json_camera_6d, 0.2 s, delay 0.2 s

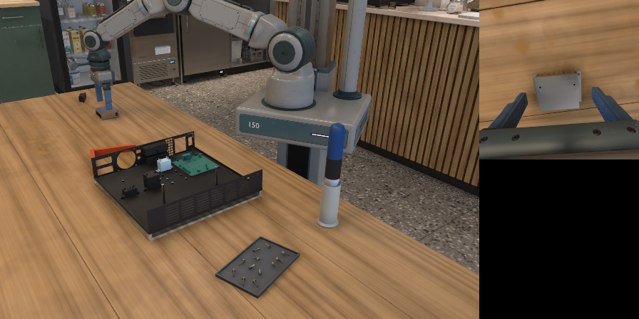R -491 -208 1568, -2 90 44, -54 -38 75, 98. Base. Camera 1304, 0 -90 -43
{"arm": {"position": [-0.491, -0.208, 1.568], "rotation": [-0.839, 0.225, -0.494, -0.543, -0.379, 0.749], "gripper": 0.098}, "base": [0.000, 0.000, 0.000]}

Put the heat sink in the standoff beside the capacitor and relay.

{"arm": {"position": [-0.487, -0.191, 1.577], "rotation": [-0.839, 0.232, -0.492, -0.543, -0.374, 0.751], "gripper": 0.086}, "base": [0.000, 0.000, 0.000]}
